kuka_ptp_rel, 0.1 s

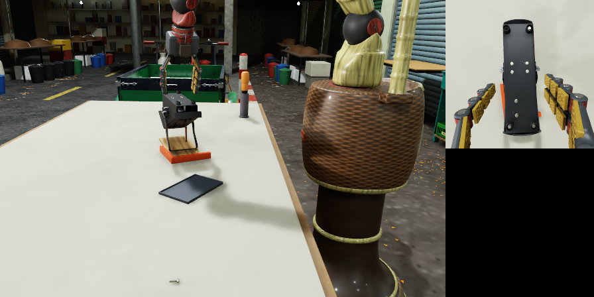R joints -19 27 15 95 -28 46 -73, 632 108 213, 12 -32 -94, -93 -37 1, 88. Torso joints 236. Base. Camera 455 1289 400, 3 -95 -31, -100 -3 1

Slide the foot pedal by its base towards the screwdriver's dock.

PTP_REL {A1 -0.09, A2 0.31, A3 0.43, A4 0.02, A5 -0.57, A6 -0.78, A7 0.82}
